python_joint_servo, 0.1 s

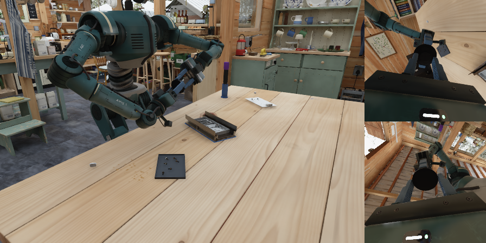R joints 58 56 -103 97 25 67 3, 371 -104 206, 0 93 37, -87 18 -46, 62. L joints 70 40 -89 116 -76 22 -156, 371 -69 220, 0 -93 -37, 50 32 -81, 37. Torso joints 397. Base. Camera 933 -906 436, -52 78 -36, 83 55 0
right.servo_j([1.017, 0.980, -1.795, 1.698, 0.433, 1.175, 0.060])
right.gripper.move(0.062)
left.servo_j([1.214, 0.691, -1.554, 2.027, -1.323, 0.388, -2.726])
left.gripper.move(0.037)
torso.move(0.397)
base.move(0.000, 0.000, 0.000)

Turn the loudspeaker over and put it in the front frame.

right.gripper.move(0.053)
left.servo_j([1.222, 0.667, -1.571, 2.017, -1.353, 0.370, -2.695])
